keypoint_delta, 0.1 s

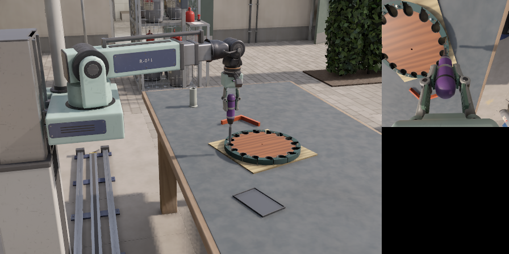R 152 525 1554, 0 100 0, -98 0 -22, 32. Base. Camera 728, 0 37 93, 100 1 0

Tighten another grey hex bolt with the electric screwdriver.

R500500500491500498510500502 B500500500
